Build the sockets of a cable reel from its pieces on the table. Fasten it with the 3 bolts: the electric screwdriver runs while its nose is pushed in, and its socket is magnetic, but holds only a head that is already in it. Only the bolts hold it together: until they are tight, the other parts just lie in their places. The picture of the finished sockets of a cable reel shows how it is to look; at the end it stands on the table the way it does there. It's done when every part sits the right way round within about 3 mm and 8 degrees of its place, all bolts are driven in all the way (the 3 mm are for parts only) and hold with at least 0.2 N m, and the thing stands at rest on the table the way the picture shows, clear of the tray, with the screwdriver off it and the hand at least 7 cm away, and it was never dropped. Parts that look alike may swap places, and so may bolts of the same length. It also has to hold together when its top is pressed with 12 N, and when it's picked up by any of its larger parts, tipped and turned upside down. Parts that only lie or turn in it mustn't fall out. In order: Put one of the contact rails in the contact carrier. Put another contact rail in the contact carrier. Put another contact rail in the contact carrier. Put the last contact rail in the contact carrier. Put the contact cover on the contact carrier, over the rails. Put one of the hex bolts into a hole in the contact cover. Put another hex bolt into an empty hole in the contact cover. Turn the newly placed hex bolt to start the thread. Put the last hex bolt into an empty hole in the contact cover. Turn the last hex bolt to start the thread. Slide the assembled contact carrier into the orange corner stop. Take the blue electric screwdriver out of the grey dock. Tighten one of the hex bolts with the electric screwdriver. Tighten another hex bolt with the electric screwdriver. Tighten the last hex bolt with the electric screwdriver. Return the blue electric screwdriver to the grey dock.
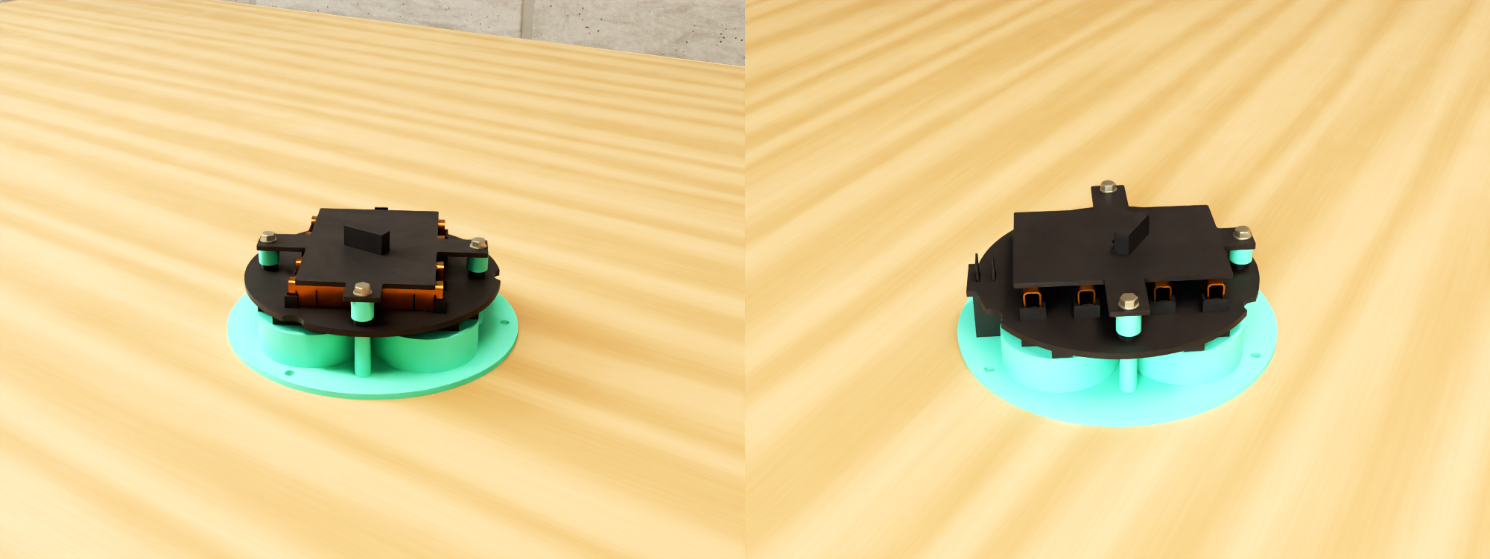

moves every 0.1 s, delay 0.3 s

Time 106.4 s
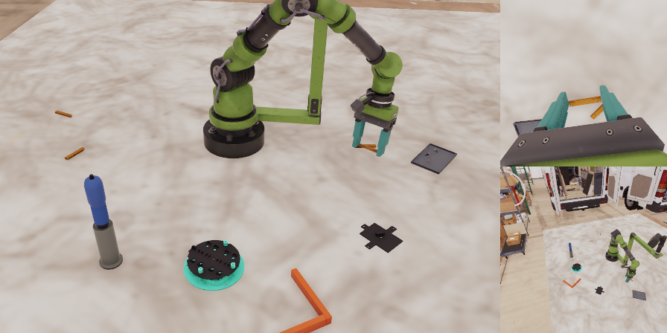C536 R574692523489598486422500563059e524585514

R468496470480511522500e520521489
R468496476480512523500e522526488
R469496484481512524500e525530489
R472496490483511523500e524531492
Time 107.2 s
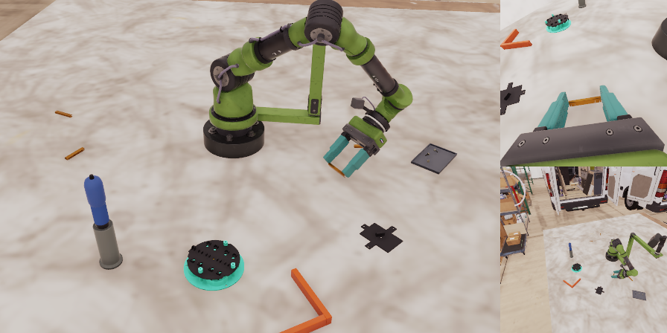C536 R549689501430556455446500584059e537599509

R495510498498502504500
R499508499e501510493
R500505500
R499503500e498506493
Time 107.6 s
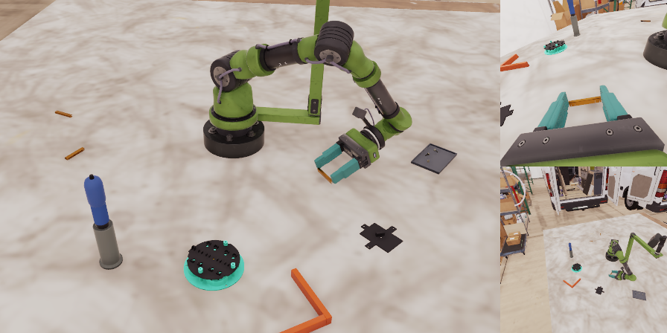C536 R543691499418537457454500589059e543610506

R500502500
hold
hold
hold
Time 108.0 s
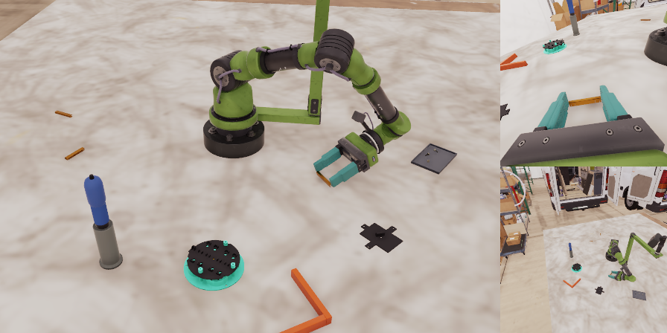C536 R543693499418537457454500589059e543613504

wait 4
R500501500
R500502500
R500502500
R500502500
hold
R500501500
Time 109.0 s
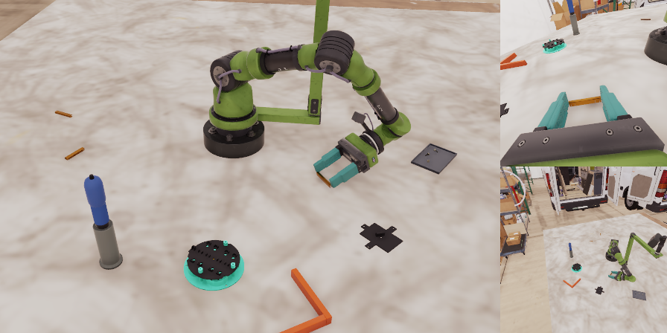C536 R543694499418537457454500589059e543614503

R500502500
hold
R500500500
hold
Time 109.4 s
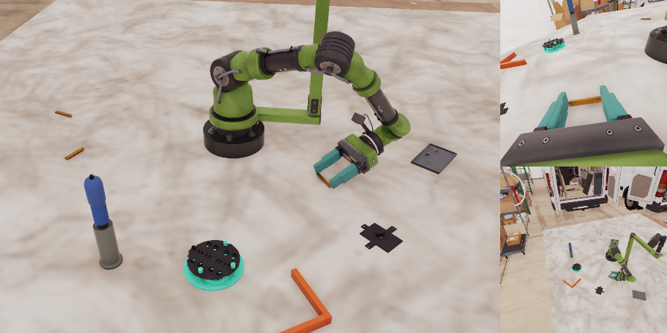C536 R543694499418537457454500589059e543615503

hold
hold
hold
hold
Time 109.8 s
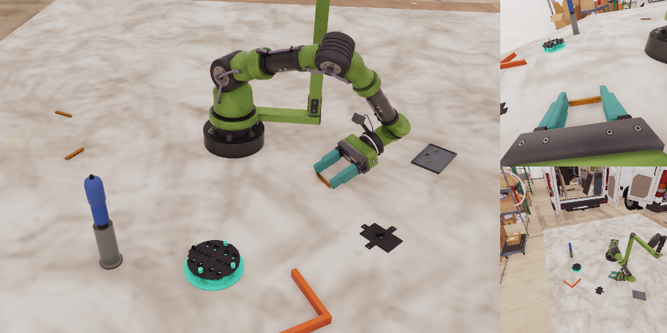C536 R543694499418537457454500589059e543615503

R500500500500500500519
hold
hold
hold
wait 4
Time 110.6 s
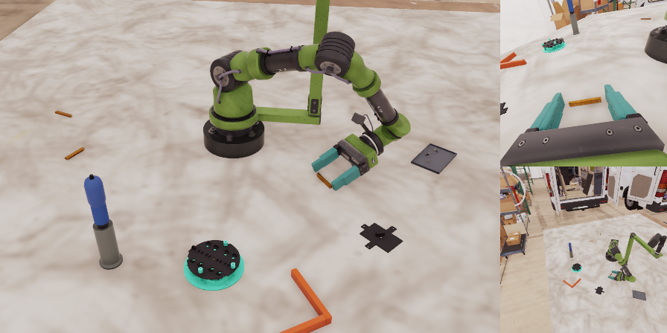C536 R543694499418537457454500589078e543615503

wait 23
R500500500501500499500
R501499500502500495500
R501498500505500490500
R501498501508500485500
R501499501510500481500
